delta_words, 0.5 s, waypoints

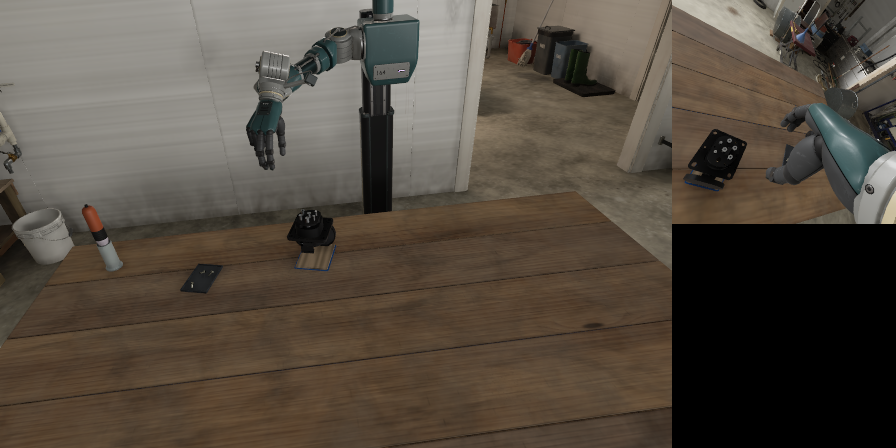R -179 431 957, 2 100 -4, -29 -3 -96, 70, tips 15 4 124, 23 90 125, 6 89 125, -10 40 66, -21 39 59. Base. Camera 761, -3 56 83, 100 6 0

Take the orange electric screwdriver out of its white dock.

R left 110 down 32 away 25 tipaway 1 cw 13 tipleft 1 close 20t500509500i500493500m500494499r500500497l500500497 B500500500
